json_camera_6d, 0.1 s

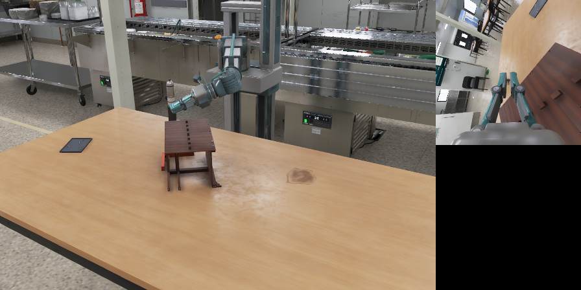R -160 -137 1617, -91 41 4, 26 51 82, 6. Base. Camera 763, -3 -92 -40
{"arm": {"position": [-0.160, -0.137, 1.617], "rotation": [-0.320, -0.758, 0.568, 0.262, 0.505, 0.822], "gripper": 0.006}, "base": [0.000, 0.000, 0.000]}

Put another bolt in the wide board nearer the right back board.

{"arm": {"position": [-0.103, -0.125, 1.592], "rotation": [-0.306, -0.919, 0.249, -0.065, 0.281, 0.957], "gripper": 0.000}, "base": [0.000, 0.000, 0.000]}
